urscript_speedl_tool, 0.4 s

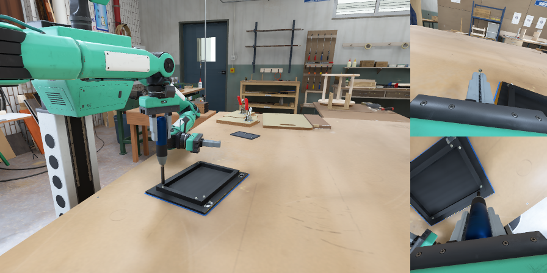R -134 205 723, 0 100 0, -78 0 -63, 34. L 53 309 960, 98 5 -19, -19 0 -98, 2. Base. Camera 391, 0 28 96, 100 0 0

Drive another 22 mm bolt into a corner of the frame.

speedl(in_tool([0.001, 0.000, -0.039, 0.00, 0.00, 0.00]), a=5) # right
rq_move(255) # right
speedl(in_tool([-0.001, 0.000, 0.000, 0.00, 0.00, 0.00]), a=5) # left
rq_move(255) # left
set_base([0.000, 0.000, 0.000])
